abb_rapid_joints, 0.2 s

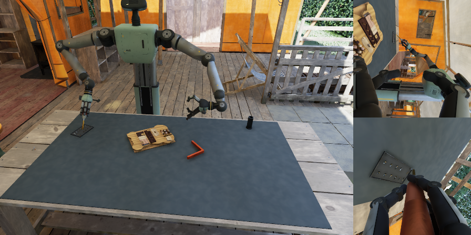R joints 56 80 -120 125 20 -45 55, 415 -361 137, 64 -4 -76, 70 44 56, 27, tips 0 -18 144, 23 -1 146, 0 27 145, -23 1 145. L joints 48 66 -91 55 -2 102 -135, 449 408 270, -1 -100 0, 0 0 100, 43, tips 0 31 129, 23 -100 131, 0 -30 130, -23 -102 129. Torso joints 867. Base. Camera 1809 476 987, -85 -9 -52, -10 100 0
T_ROB_R: MoveAbsJ [56.0,80.3,-120.0,125.0,19.5,-45.4,55.4], vmax, fine, tool0;
T_ROB_R: g_MoveTo 27.1;
T_ROB_R: Set_thumb [0.0,-17.8,144.0];
T_ROB_R: Set_index [23.0,-1.1,146.2];
T_ROB_R: Set_middle [0.0,26.9,145.4];
T_ROB_R: Set_ring [-23.0,0.9,145.3];
T_ROB_L: MoveAbsJ [48.3,65.9,-91.5,54.5,-2.5,101.5,-135.4], vmax, fine, tool0;
T_ROB_L: g_MoveTo 43.5;
T_ROB_L: Set_thumb [0.0,31.2,128.8];
T_ROB_L: Set_index [23.0,-100.2,131.4];
T_ROB_L: Set_middle [0.0,-30.0,130.2];
T_ROB_L: Set_ring [-23.0,-102.4,129.1];
Set_torso [866.7];
Set_base [0.0,0.0,0.0];

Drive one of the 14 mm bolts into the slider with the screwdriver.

T_ROB_R: MoveAbsJ [47.8,77.5,-121.2,123.0,39.0,-42.5,66.5], vmax, fine, tool0;
T_ROB_R: g_MoveTo 12.6;
T_ROB_R: Set_thumb [0.0,6.1,132.9];
T_ROB_R: Set_index [23.0,-1.3,146.1];
T_ROB_R: Set_middle [0.0,-3.8,132.9];
T_ROB_R: Set_ring [-23.0,-2.6,143.7];
T_ROB_L: MoveAbsJ [48.3,65.9,-91.5,54.5,-2.5,101.6,-135.5], vmax, fine, tool0;
T_ROB_L: g_MoveTo 43.8;
T_ROB_L: Set_thumb [0.0,31.8,128.6];
T_ROB_L: Set_index [23.0,-103.3,128.3];
T_ROB_L: Set_middle [0.0,-29.7,130.1];
T_ROB_L: Set_ring [-23.0,-102.5,129.0];
Set_base [0.0,-0.2,0.0];
